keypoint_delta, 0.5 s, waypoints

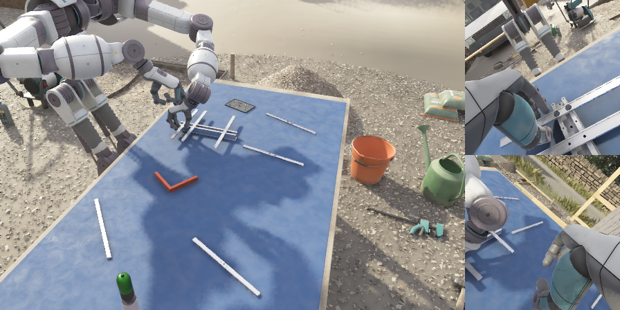R -241 683 1261, 0 100 0, 100 0 -6, 14, tips 24 34 134, 26 82 135, 9 54 93. L -240 928 1497, 0 100 4, 95 2 -31, 25, tips 22 -36 153, 34 -80 155, 9 -81 155. Base. Camera 968, 1 59 81, 100 -2 0

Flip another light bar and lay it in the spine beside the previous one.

Rt500500500i500499500m500500500 L499448500496500501505500499t500500500i500500500m500500500 B500500500
